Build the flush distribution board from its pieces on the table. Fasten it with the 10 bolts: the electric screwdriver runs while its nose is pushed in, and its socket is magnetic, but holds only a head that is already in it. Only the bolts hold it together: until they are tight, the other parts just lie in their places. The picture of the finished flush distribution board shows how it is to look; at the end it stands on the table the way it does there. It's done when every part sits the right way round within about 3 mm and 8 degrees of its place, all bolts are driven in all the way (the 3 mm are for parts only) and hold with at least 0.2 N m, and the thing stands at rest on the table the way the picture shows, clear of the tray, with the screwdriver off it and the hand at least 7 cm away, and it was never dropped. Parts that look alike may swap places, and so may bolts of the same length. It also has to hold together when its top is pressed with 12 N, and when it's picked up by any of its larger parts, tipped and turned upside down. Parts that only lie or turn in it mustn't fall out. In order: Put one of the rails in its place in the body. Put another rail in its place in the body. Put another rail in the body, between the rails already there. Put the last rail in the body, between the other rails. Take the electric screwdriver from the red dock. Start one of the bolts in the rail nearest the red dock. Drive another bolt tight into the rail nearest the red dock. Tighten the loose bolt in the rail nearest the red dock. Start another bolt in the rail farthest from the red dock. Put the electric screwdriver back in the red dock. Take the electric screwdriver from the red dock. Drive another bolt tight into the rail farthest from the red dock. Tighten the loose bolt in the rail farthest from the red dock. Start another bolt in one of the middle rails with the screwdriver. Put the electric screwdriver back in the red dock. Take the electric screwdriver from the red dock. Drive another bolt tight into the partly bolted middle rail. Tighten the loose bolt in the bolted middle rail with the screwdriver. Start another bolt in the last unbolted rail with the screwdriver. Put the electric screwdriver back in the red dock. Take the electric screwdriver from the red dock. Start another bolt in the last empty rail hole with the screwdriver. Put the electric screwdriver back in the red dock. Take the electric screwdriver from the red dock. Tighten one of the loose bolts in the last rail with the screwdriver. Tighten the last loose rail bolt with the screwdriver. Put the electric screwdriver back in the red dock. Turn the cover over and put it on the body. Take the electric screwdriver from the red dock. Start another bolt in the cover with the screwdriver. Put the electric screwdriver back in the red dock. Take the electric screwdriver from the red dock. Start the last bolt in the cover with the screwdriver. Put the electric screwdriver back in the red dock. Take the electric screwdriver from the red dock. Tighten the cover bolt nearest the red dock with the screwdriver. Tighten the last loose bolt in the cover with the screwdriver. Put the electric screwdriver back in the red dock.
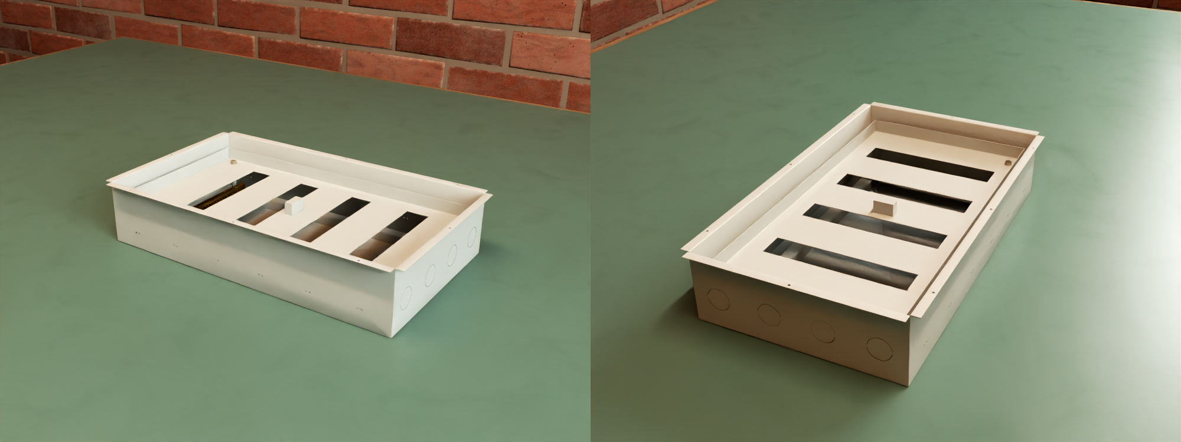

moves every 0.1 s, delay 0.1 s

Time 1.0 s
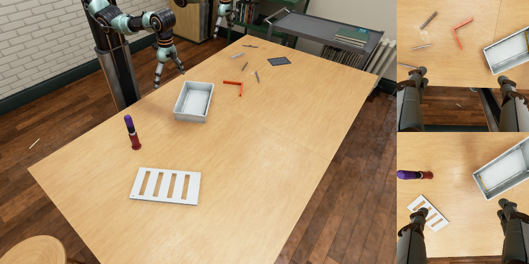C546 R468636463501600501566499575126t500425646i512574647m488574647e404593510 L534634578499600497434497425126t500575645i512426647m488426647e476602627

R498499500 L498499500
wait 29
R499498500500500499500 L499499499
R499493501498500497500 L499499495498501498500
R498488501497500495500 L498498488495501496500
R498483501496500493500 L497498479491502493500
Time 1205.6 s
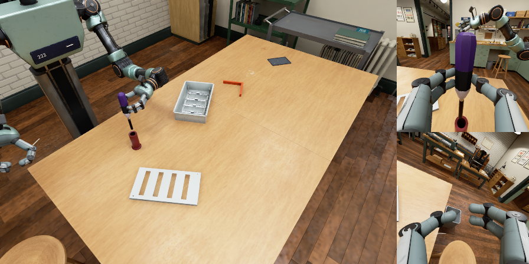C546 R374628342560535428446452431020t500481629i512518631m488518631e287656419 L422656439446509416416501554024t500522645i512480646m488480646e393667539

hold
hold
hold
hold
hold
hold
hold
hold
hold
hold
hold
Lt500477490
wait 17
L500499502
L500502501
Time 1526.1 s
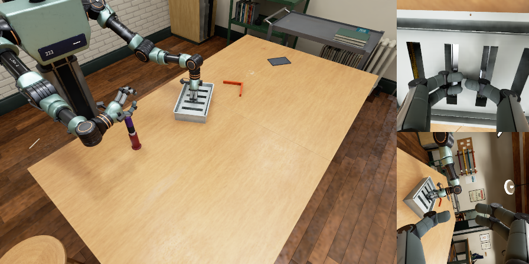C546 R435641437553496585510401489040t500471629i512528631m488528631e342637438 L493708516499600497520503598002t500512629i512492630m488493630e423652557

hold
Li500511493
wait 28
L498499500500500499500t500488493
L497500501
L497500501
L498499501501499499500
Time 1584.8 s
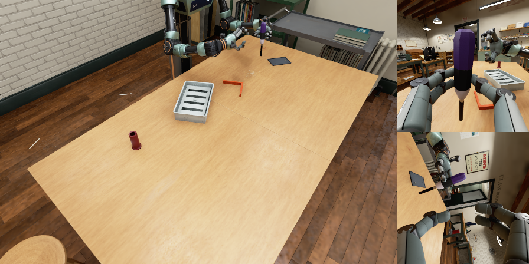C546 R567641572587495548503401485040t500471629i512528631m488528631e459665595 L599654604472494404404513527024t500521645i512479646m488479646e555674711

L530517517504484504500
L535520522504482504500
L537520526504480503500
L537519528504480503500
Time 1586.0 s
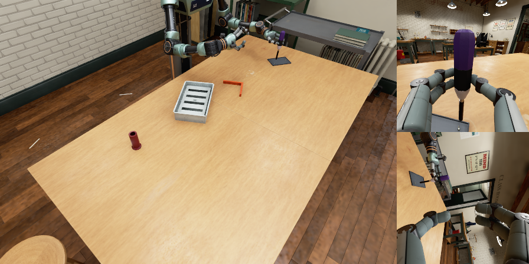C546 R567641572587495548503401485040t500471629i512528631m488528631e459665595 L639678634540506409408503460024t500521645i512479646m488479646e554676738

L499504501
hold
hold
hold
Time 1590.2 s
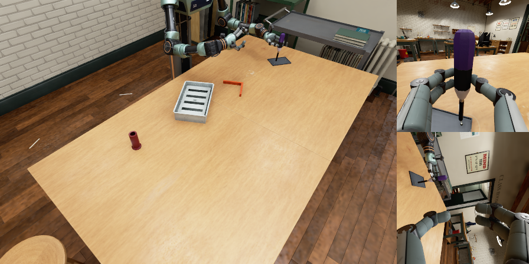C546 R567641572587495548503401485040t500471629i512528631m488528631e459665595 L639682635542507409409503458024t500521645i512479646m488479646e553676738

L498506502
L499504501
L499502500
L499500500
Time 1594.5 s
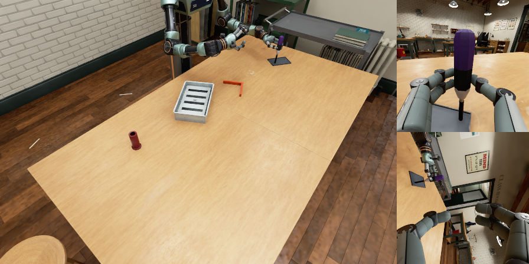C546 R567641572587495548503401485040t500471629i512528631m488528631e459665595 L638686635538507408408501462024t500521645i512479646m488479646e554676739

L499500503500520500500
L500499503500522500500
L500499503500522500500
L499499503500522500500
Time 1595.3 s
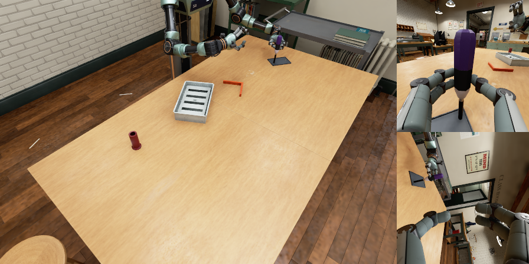C546 R567640572587495548503401485040t500471629i512528631m488528631e459665595 L637687637478506403403502522024t500521645i512479646m488479646e580664729

L499500501501515500500
L497499501501511501500
L497498501
L498495501500502500500
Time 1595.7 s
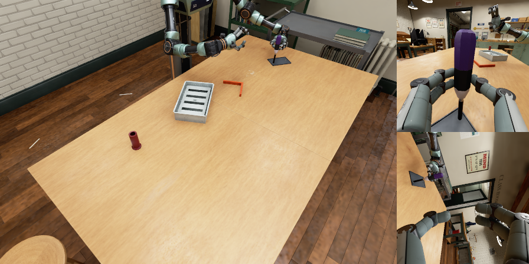C546 R567641572587495548503401485040t500471629i512528631m488528631e459665595 L636687637456506410410502544024t500521645i512479646m488479646e592652716

L498490500
L498485498i500517494
L497484498
L497487499
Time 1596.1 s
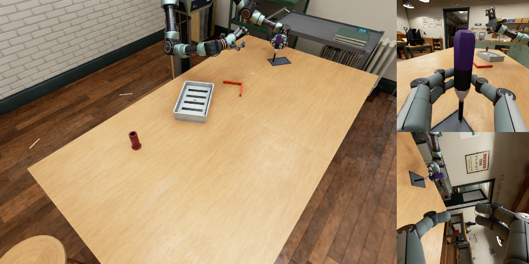C546 R567641572587495548503401485040t500471629i512528631m488528631e458665595 L636684637455506411411502545024t500520645i512479646m488479646e592652717

L498493500
hold
hold
hold
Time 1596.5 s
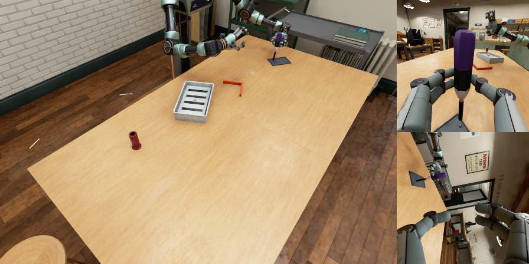C546 R567641572587495548503401485040t500471629i512528631m488528631e458665595 L636681636455506411411502545024t500520645i512479646m488479646e590654718

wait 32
L498497500
L498494500500500499500
L499491500499500497500
L499487500497500495500
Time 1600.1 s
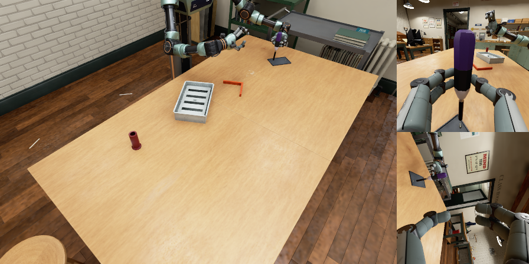C546 R567641572587495548503401485040t500471629i512528631m488528631e458665595 L635680636455506411411502545024t500520645i512479646m488479646e590654719

L499486501495500494500
L498489501494500494500
L498493501494500495500
L499498501495500496500
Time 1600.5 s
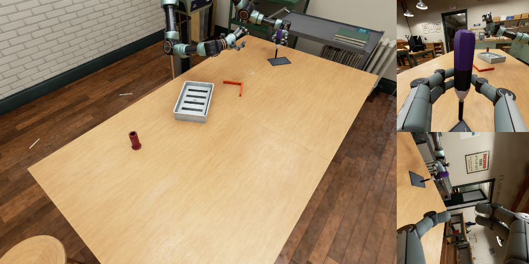C546 R567641572587495548503401485040t500471629i512528631m488528631e458665595 L636676636455504411412513545024t500520645i512479646m488479646e589655720

L499501501496500498500
L499500501498500499500
hold
hold
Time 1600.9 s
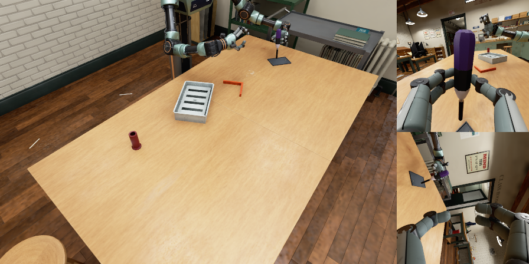C546 R567641572587495548503401485040t500471629i512528631m488528631e458665595 L636676636455501410412518544024t500520645i512479646m488479646e590655720

hold
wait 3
L498498501
R499498501 L498497501
R499494501e502495500 L499493501e501494499
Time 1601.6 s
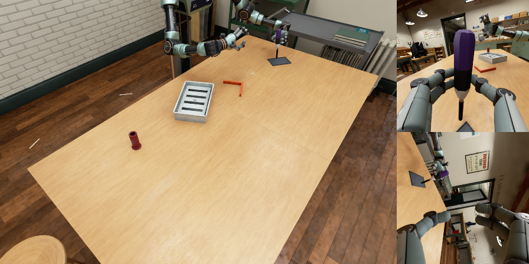C546 R567641572587495548503401485040t500471629i512528631m488528631e458665595 L636676636455501410412518544024t500520645i512479646m488479646e590655720

R499486501e502486500 L499485501e501485498
R498478501e502478500 L499477501e501477498
R498475501e502475500 L498474501e501474498
R498477501e502476500 L498476501e501475498
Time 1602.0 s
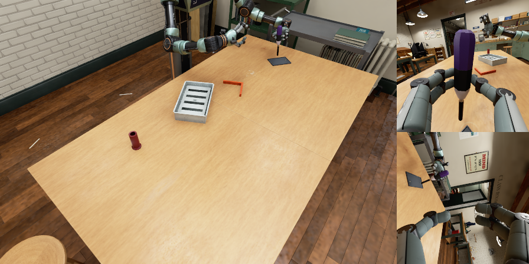C546 R567634572587495548503401485040t500471629i512528631m488528631e458660595 L636669636456501410412518544024t500520645i512479646m488479646e590650720

R499483500e502482500 L498482500e501480498
R499491500 L499490500
hold
hold
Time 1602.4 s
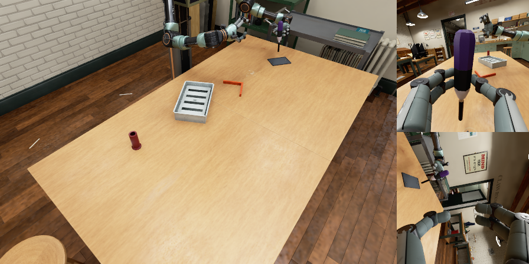C546 R567628572587495548503401485040t500471629i512528631m488528631e458653595 L636663636455501410412518544024t500520645i512479646m488479646e590643720

hold
L498497501
hold
hold
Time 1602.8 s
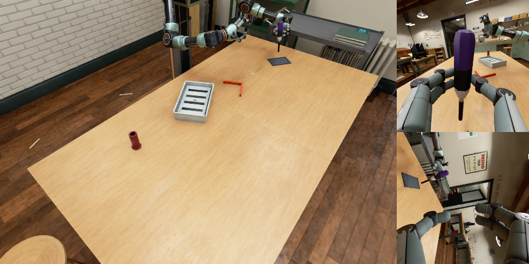C546 R567628572587495548503401485040t500471629i512528631m488528631e458653595 L636663636455501410412518544024t500520645i512479646m488479646e590643720

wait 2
B500498500
B502489500
B505475500
B508462500
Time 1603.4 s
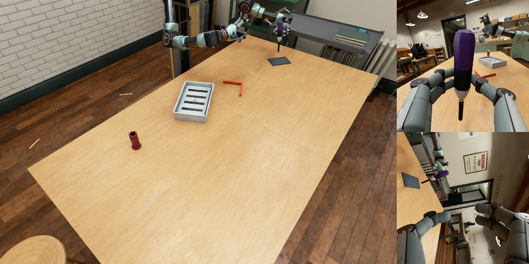C546 R567628572587495548503401485040t500471629i512528631m488528631e457653593 L635663635455501410412518544024t500520645i512479646m488479646e589643718

B509459500
B507466500
B504481500
hold
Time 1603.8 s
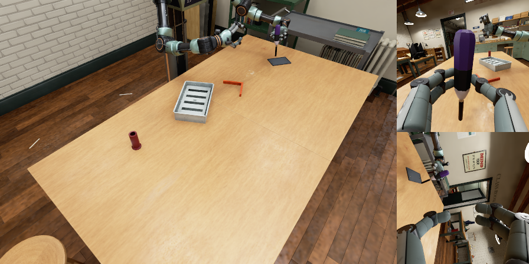C546 R558629554588495548502401484040t500471629i512528631m488528631e450653579 L626663618455502411412518544024t500520645i512479646m488479646e581643704

hold
hold
hold
hold
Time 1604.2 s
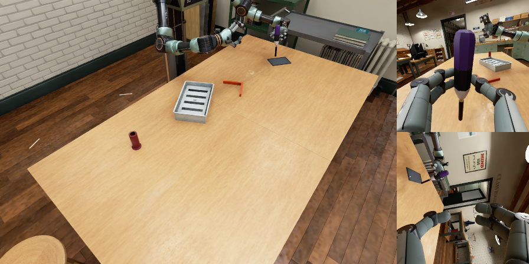C546 R559627557587495548503401486040t500471629i512528631m488528631e449653578 L627663621456501410412518544024t500520645i512479646m488479646e580643703

hold
hold
hold
hold
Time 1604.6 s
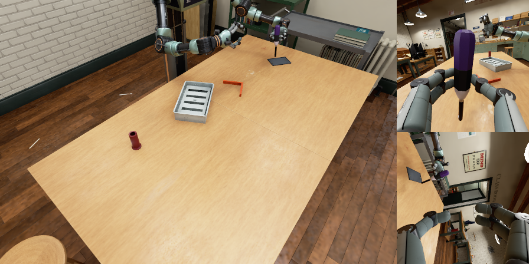C546 R558628554587495548503401485040t500471629i512528631m488528631e449653577 L626663618455501410412518544024t500520645i512479646m488479646e580643703

hold
hold
hold
hold
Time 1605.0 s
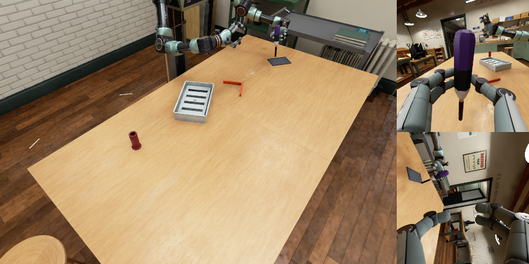C546 R558628555587495548503401485040t500471629i512528631m488528631e449653577 L626663619456501410412518544024t500520645i512479646m488479646e580643703

hold
hold
hold
hold
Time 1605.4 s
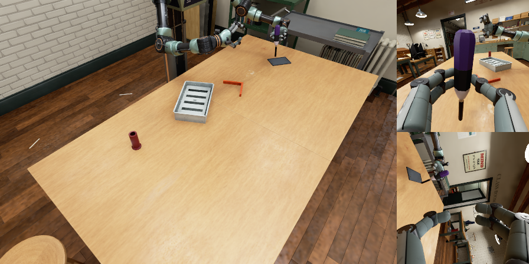C546 R558628555587495548503401485040t500471629i512528631m488528631e449653577 L626663619456501410412518544024t500520645i512479646m488479646e580643703

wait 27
L497500500500501498500
L495502500501502496500
L492506500502504491500
L489511501502506487500
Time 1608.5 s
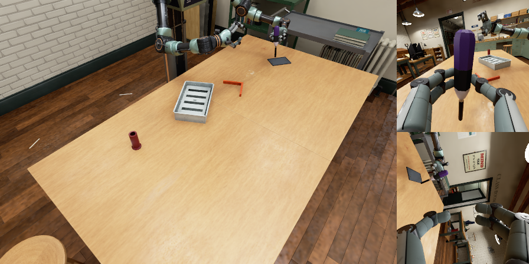C546 R558628555587495548503401485040t500471629i512528631m488528631e449653577 L625665619454504411414522546024t500520645i512479646m488479646e580643703

L487514502503509483500
L486517502504511480500
L486517503503512479500
L487518505503512480500
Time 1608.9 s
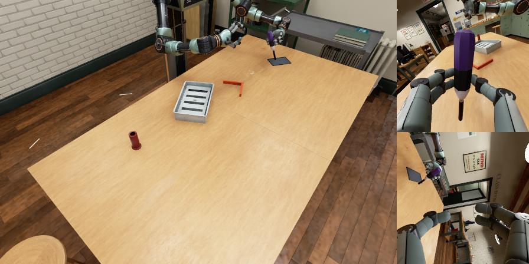C546 R558628555587495548503401485040t500471629i512528631m488528631e449653577 L620673619445522419430541559024t500521645i512479646m488479646e580642701

L489517507503513480500
L491517508503514480500
L493515508502514481500
L494515509502515481500
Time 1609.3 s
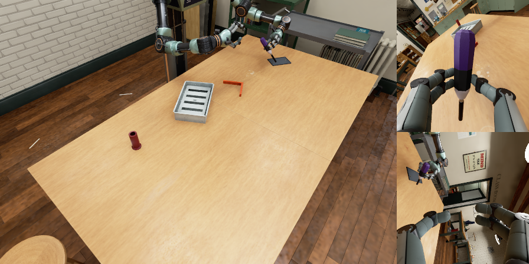C546 R558628555587495548503401485040t500471629i512528631m488528631e449653577 L616681622440543432458556572024t500521645i512479646m488479646e580642698

L495514511502516481500
L496512512502516482500
L498512513503517483500
L500511514503517484500
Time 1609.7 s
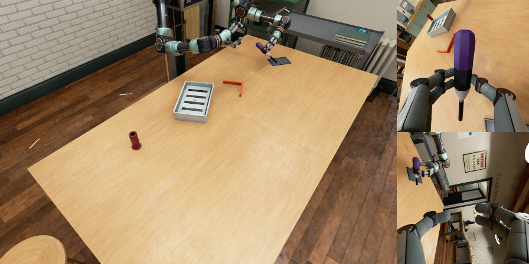C546 R558628555587495548503401485040t500471629i512528631m488528631e449653577 L614689627440561448493560579024t500521645i512479646m488479646e579643696

L501510514503518484500
L502509515503518484500
L504507515503519485500
L505506516504520485500
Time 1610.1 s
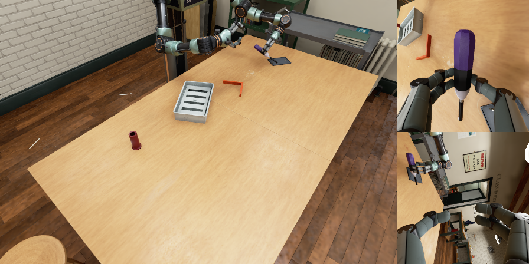C546 R558628555587495548503401485040t500471629i512528631m488528631e449653577 L616694634446577467529554579024t500521645i512479646m488479646e578642694

L506504516504519486500
L507504516504519487500
L508503516505520488500
L510501517505521488500
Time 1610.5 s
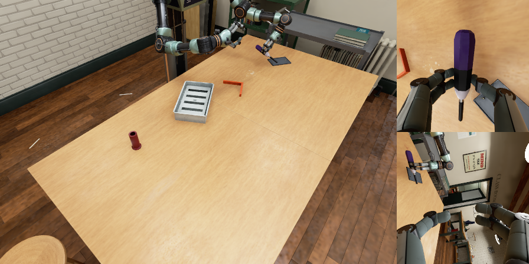C546 R558628555587495548503401485040t500471629i512528631m488528631e449653577 L619698641456589487561540568024t500521645i512479646m488479646e577643692

L511499517506521488500
L511498517506521489500
L512497516507520490500
L513496516508521490500
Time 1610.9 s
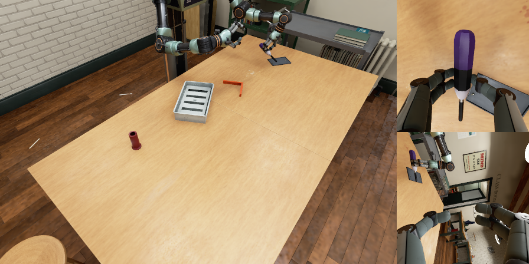C546 R558628555587495548503401485040t500471629i512528631m488528631e449653577 L625698649471596506586523547024t500521645i512479646m488479646e576643690

L513494515508521491500
L513493514509521492500
L513491514510521492500
L514489514510521492500
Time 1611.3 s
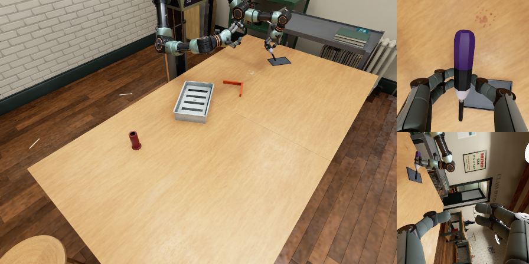C546 R558628555587495548503401485040t500471629i512528631m488528631e449653577 L632696655489596526598506518024t500521645i512479646m488479646e574644687

L514489513511520493500
L514488512512520493500
L512489510512518494500
L511491509511516495500
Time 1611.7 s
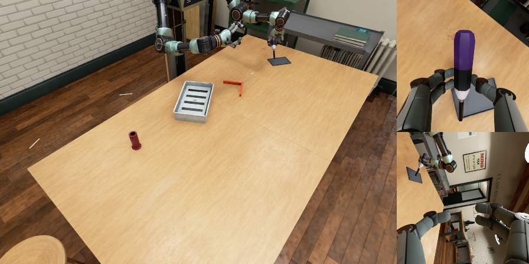C546 R558628555587495548503401485040t500471629i512528631m488528631e449653577 L639692661510590542599495488024t500521645i512479646m488479646e571645685

L509496507509513496500
L505502505506509497500
L502504503504505498500
L501504501
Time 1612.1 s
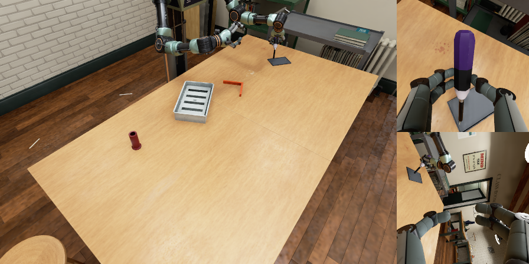C546 R558628555587495548503401485040t500471629i512528631m488528631e449653577 L643692664523584549595492470024t500521645i512479646m488479646e568647684

L500503500
hold
hold
hold
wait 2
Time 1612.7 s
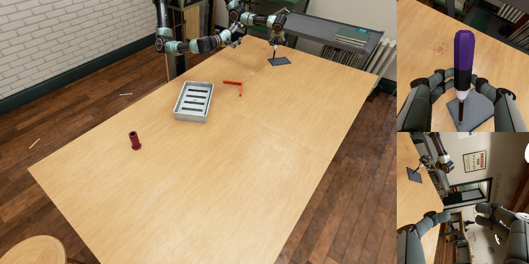C546 R558628555587495548503401485040t500471629i512528631m488528631e449653577 L643693664523583550595492469024t500521645i512479646m488479646e568647684

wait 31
L499499500
L497501497
L496503493501500500500
L496505491
L497506492501500499500
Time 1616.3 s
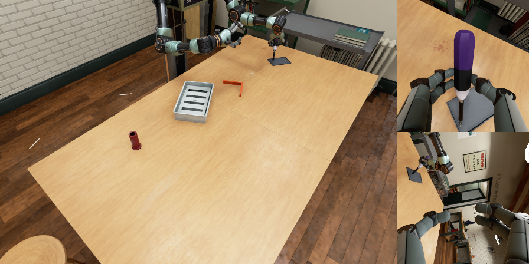C546 R558628555587495548503401485040t500471629i512528631m488528631e449653577 L642695662523583551595492469024t500521645i512479646m488479646e567647682

L498504496
L498501498500500500500
L499499500
hold
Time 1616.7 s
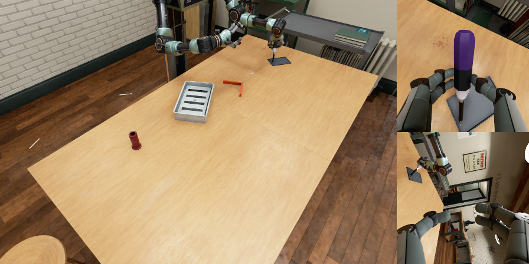C546 R558628555587495548503401485040t500471629i512528631m488528631e449653577 L642697660523583551595492469024t500521645i512479646m488479646e567646680

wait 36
L499498500
hold
L499498499
L499498499
L499498498
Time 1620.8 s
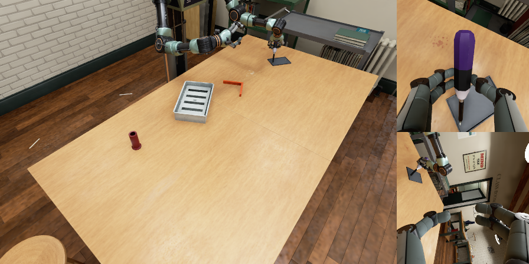C546 R558628555587495548503401485040t500471629i512528631m488528631e449653577 L642697659523583551595492469024t500521645i512479646m488479646e567645680

L498498497
L497498496
L497499496
L497499496
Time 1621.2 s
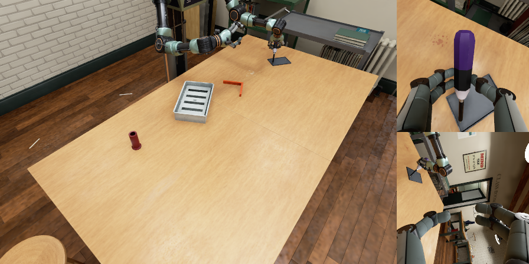C546 R558628555587495548503401485040t500471629i512528631m488528631e449653577 L642697658523583551595492469024t500521645i512479646m488479646e567645679

L497499496
L498498496
L499498496
L500498494
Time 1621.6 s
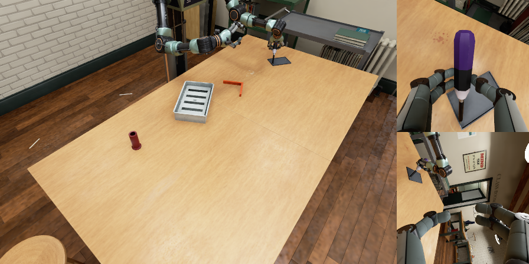C546 R558628555587495548503401485040t500471629i512528631m488528631e449653577 L641697656523583551595492469024t500521645i512479646m488479646e567644677

L500498494
L499498496
Li500518493
L499498500
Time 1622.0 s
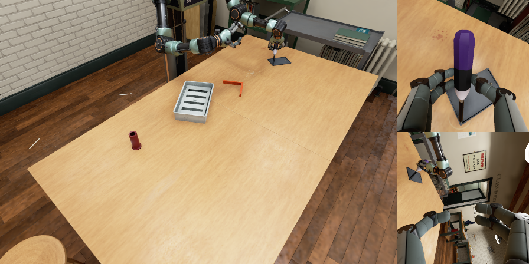C546 R558628555587495548503401485040t500471629i512528631m488528631e449653577 L641697653523583551595492469024t500521645i512479646m488479646e568642675

hold
hold
hold
hold
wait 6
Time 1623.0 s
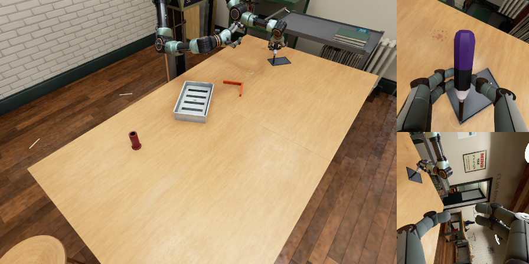C546 R558628555587495548503401485040t500471629i512528631m488528631e449653577 L641697653523583551595492469024t500521645i512479646m488479646e568642675

hold
hold
hold
hold
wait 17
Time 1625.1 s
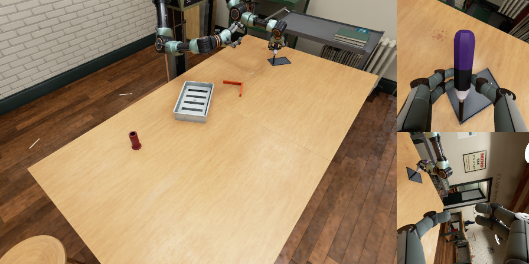C546 R558628555587495548503401485040t500471629i512528631m488528631e449653577 L641697653523583551595492469024t500521645i512479646m488479646e568642675

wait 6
L499499501499500500500
L499499502498500500500
L500500503497500501500
L500501504495500501500
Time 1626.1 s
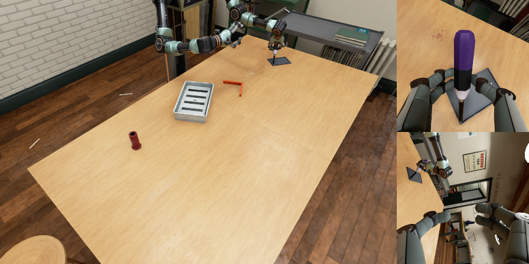C546 R558628555587495548503401485040t500471629i512528631m488528631e449653577 L641698653523584550595492469024t500521645i512479646m488479646e568642676

L500503505494501499500
L499504506492503496500
L499503505492505493500
L498503505493507490500
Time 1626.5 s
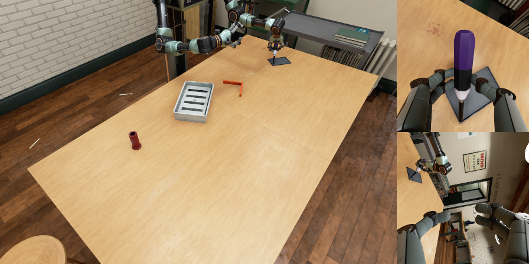C546 R558628555587495548503401485040t500471629i512528631m488528631e449653577 L642700655527588540594486468024t500521645i512479646m488479646e566647681

L497501504494507488500
L497500503495507487500
L498499502496507487500
L498500501497507487500
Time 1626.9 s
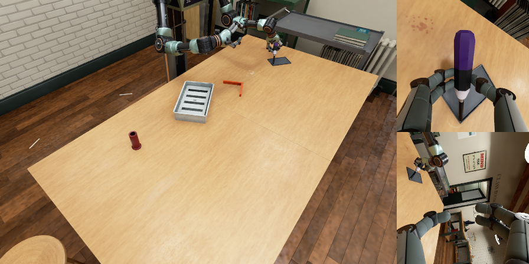C546 R558628555587495548503401485040t500471629i512528631m488528631e449653577 L641701656546584529585467460024t500521645i512479646m488479646e555657689

L498499501497507487500
L497499502497508486500
L497500502497508486500
L497500502497507487500
